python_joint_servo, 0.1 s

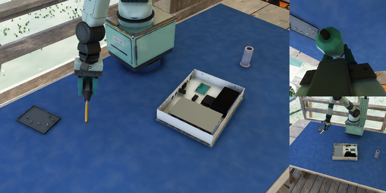R joints 44 36 -25 134 -71 -12 -139, 158 -401 144, 8 -27 -96, 54 82 -19, 38. Camera 876 -760 830, -55 49 -68, 67 74 0
arm.servo_j([0.773, 0.626, -0.436, 2.340, -1.233, -0.213, -2.427])
arm.gripper.move(0.038)

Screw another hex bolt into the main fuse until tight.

arm.servo_j([0.847, 0.561, -0.176, 2.344, -1.341, 0.012, -2.329])
arm.gripper.move(0.028)
